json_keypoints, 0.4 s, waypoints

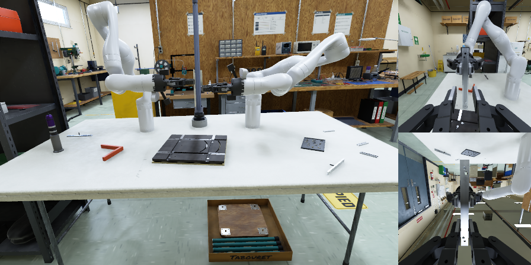R 430 -24 330, 0 100 0, -100 0 0, 13. L 431 53 299, 0 -100 0, -100 0 0, 30. Camera 1373 41 430, -94 -3 -33, -2 100 -4
{"right": {"points": [429.8, -143.9, 330.2, 446.0, -23.9, 329.8, 413.1, -23.9, 329.8]}, "left": {"points": [430.2, 173.5, 299.8, 405.7, 53.3, 299.5, 455.6, 53.6, 299.4]}}

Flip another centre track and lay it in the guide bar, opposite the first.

{"right": {"points": [429.6, -142.4, 329.5, 443.5, -22.4, 329.0, 415.3, -22.4, 329.0]}, "left": {"points": [428.9, 143.6, 298.1, 404.4, 23.6, 298.9, 454.3, 23.7, 298.7]}}
